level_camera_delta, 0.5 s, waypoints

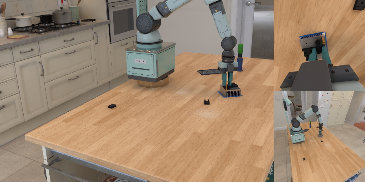R 467 579 1673, 0 100 -1, -99 0 -11, 20. Camera 642, -1 34 94, 100 4 0

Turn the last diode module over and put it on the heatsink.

R500495500500500500515
